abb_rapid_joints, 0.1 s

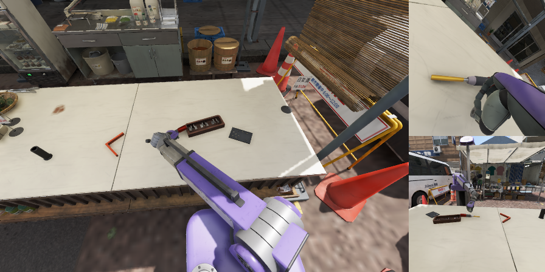R joints -38 71 127 -43 -56 73, 622 321 795, 4 -10 -99, 96 -28 7, 0, tips 18 43 103, 20 54 102, 7 33 75, -8 29 67, -17 31 59. Torso joints 683. Base. Head -5 54. Camera 29 166 1653, 59 -5 -81, -9 -100 0
MoveAbsJ [-38.3,71.4,127.1,-43.4,-56.4,72.9], vmax, fine, tool0;
g_MoveTo 0.0;
Set_thumb [17.7,42.9,102.9];
Set_index [19.6,53.8,102.3];
Set_middle [6.9,33.2,74.7];
Set_ring [-8.0,29.1,67.1];
Set_little [-16.9,30.9,59.4];
Set_torso [682.9];
Set_base [0.0,0.0,0.0];
Set_head [-5.0,54.0];

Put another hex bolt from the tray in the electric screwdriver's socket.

MoveAbsJ [-40.1,71.0,139.0,-40.3,-46.0,60.1], vmax, fine, tool0;
Set_thumb [17.8,44.9,101.8];
Set_index [20.1,51.3,100.7];
Set_middle [6.9,33.4,74.8];
Set_ring [-8.3,29.2,65.4];
Set_little [-16.2,31.0,60.7];
Set_base [0.0,-0.1,0.0];
